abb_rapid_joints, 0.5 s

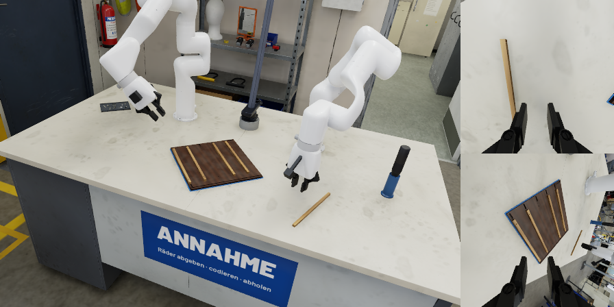R joints 45 -1 -54 127 36 75 140, 449 -259 200, -17 62 -76, -20 74 64, 30. L joints 104 -29 -104 130 -37 50 3, 506 346 95, 0 0 -100, -38 -93 0, 30. Camera 1533 415 805, -81 -26 -52, -35 93 7
T_ROB_R: MoveAbsJ [45.1,-1.5,-54.3,127.4,36.3,75.5,139.7], vmax, fine, tool0;
T_ROB_R: g_MoveTo 30.0;
T_ROB_L: MoveAbsJ [104.1,-28.6,-103.7,130.0,-37.3,49.5,3.0], vmax, fine, tool0;
T_ROB_L: g_MoveTo 30.2;

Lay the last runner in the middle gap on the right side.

T_ROB_R: MoveAbsJ [45.1,-1.4,-54.3,127.4,36.3,75.5,139.6], vmax, fine, tool0;
T_ROB_L: MoveAbsJ [105.9,-28.8,-105.9,130.1,-38.7,48.4,4.5], vmax, fine, tool0;
